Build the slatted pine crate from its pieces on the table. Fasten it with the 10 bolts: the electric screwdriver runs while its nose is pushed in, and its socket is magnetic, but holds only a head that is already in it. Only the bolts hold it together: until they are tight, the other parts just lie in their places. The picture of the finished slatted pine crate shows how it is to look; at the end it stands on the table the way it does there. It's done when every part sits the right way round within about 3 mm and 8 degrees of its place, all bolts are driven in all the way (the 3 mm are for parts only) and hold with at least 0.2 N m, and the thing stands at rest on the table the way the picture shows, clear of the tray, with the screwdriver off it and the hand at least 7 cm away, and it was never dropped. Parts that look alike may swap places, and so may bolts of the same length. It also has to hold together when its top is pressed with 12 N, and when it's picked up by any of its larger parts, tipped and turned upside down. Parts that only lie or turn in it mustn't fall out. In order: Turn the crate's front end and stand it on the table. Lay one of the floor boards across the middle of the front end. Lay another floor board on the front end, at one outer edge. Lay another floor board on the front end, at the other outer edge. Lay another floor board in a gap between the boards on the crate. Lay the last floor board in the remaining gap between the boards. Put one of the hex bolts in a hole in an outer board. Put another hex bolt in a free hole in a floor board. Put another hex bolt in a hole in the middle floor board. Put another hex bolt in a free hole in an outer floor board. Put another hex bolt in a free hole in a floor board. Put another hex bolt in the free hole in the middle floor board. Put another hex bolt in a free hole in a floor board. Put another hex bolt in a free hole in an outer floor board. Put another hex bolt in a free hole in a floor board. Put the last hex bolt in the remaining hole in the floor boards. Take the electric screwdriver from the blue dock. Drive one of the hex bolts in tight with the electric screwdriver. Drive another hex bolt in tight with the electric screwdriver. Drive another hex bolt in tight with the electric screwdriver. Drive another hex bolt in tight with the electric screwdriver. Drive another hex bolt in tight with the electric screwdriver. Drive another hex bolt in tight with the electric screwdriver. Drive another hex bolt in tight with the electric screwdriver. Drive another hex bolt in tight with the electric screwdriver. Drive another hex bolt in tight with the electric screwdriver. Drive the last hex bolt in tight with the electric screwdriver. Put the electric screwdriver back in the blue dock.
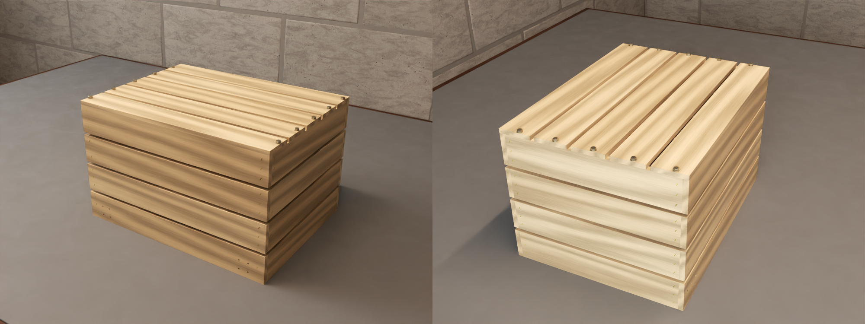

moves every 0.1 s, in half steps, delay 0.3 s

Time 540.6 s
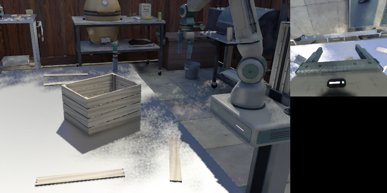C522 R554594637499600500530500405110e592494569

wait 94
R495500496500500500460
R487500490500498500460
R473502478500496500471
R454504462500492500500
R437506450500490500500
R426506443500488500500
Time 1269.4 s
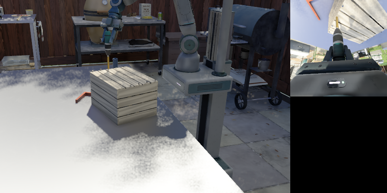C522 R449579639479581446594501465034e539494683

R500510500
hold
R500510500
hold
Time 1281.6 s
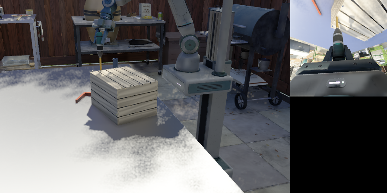C522 R439580632480582446594500465034e529498682

hold
hold
hold
R499512498
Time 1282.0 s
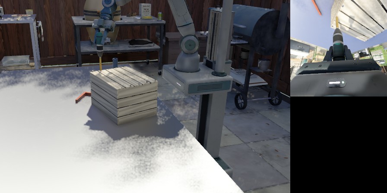C522 R439580632480582446594500465034e529498682

hold
hold
hold
R500512500
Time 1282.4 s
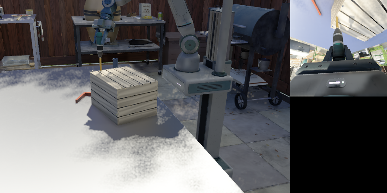C522 R439580632480582446594500465034e529498682

hold
hold
R499512498
hold
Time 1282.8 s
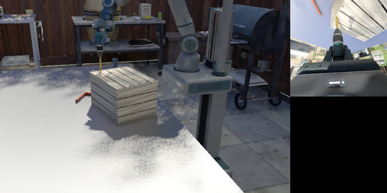C522 R439580632480582446594500465034e529498682

hold
hold
hold
hold
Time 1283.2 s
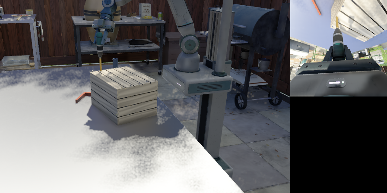C522 R439580632480582446594500466034e529498682

hold
Re493502508
hold
hold
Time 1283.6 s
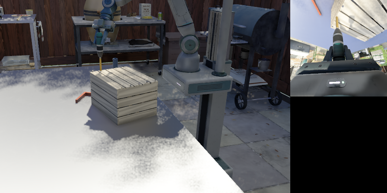C522 R439580632480582446594500465034e529498682

hold
hold
R499508498
R500504500
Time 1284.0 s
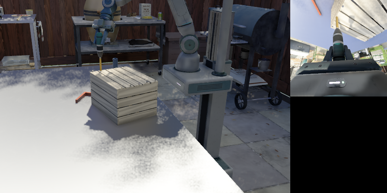C522 R439580632480582446594500465034e529498683

R500500500
R498500501
R497498500
R498498501
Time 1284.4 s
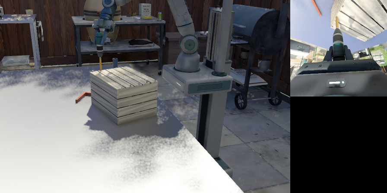C522 R439580632480582446594500465034e529498683

R500496500
hold
R500494500
R500492503
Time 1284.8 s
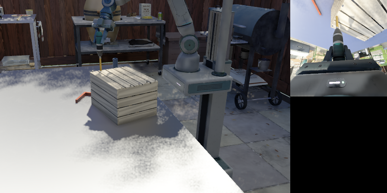C522 R439579632480582446594500465034e529498683

R500490503
R501488502
R502492499
R502494499
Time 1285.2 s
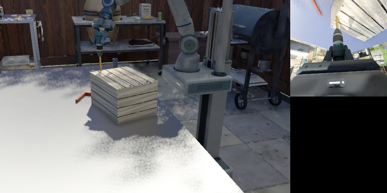C522 R439579632480582446594500465034e529498683

R500492500
R501488502
R500486500
R500484500
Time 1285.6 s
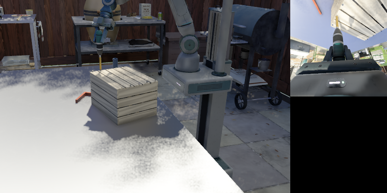C522 R439578632480582446594500465034e530497683

R500488500
R501490502
hold
hold
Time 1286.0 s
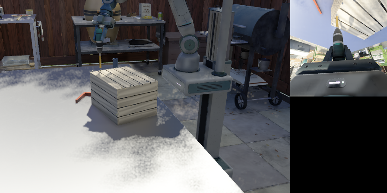C522 R439575632480582446594500465034e531497683

hold
hold
hold
hold
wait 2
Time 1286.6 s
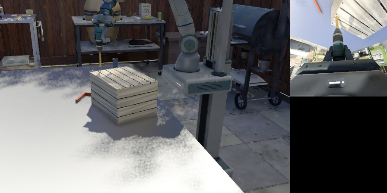C522 R439574632480582446594500465034e531497683

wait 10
R499498498
R491498494
R479498486
R466498475
R461500472
R467504477
R479504483
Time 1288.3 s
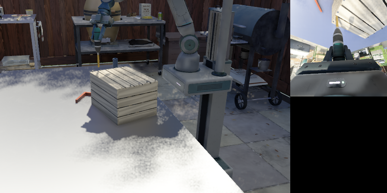C522 R435574630480582446594500465034e529498682

R491506492
R498506497
R500506500
R500502500
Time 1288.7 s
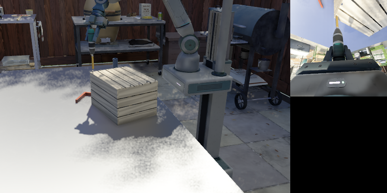C522 R429575625480582446594500465034e522501680

hold
hold
hold
hold
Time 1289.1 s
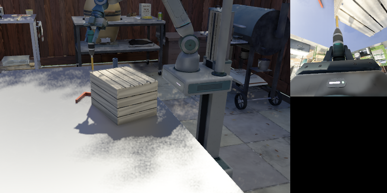C522 R429577625480582446594500465034e521501680

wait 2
R501500502
R501506502
R500510500
R500512500
R502512499
R500512500499500498500
hold
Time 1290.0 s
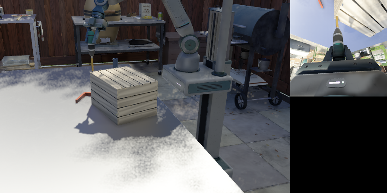C522 R429578625480582446594500465034e521502680

hold
R500510497
hold
R502510499
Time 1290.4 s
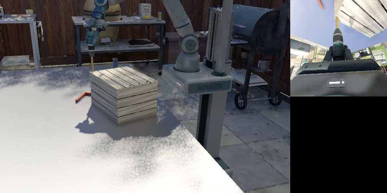C522 R429578625480582446594500465034e520502680

R502510499
R499512498
R499512498
hold
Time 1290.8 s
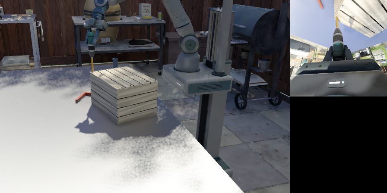C522 R429579625480582446594500465034e520502681

hold
R500510497
hold
hold
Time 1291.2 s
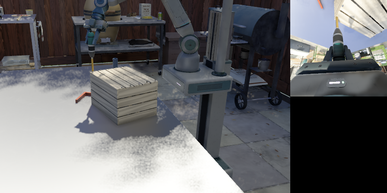C522 R429579625480582446594500465034e520502681

R500510500
R500512500
hold
hold
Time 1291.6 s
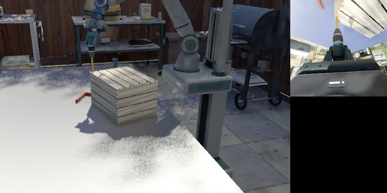C522 R429579625480582446594500465034e520502680

R500512497
hold
hold
hold
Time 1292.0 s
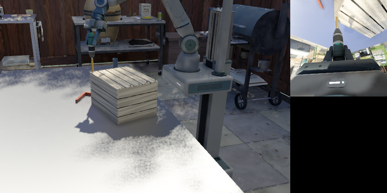C522 R429580625480582446594500465034e520502681

hold
R499512498
hold
hold
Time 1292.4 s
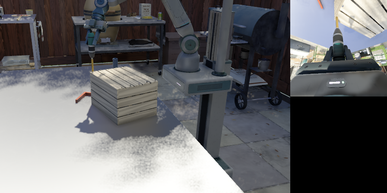C522 R429580625479582446594500465034e520502681

hold
R500512497
hold
hold
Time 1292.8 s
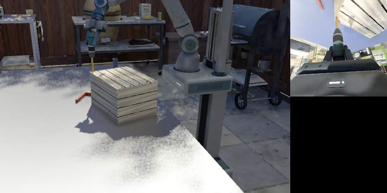C522 R429580625480582446594500465034e520502681

R499512498
hold
hold
hold
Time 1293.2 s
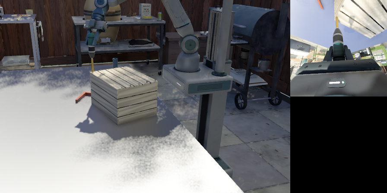C522 R429580625480582446594500465034e520502681

hold
R500512497
hold
hold
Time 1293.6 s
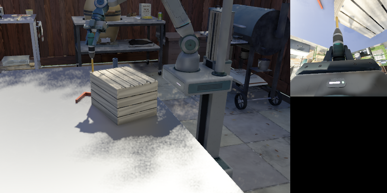C522 R429580625480582446594500465034e520502681

R499512498
hold
hold
hold
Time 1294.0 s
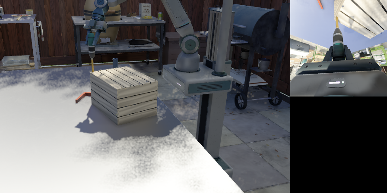C522 R429580625480582446594501466034e520502681

hold
hold
hold
hold
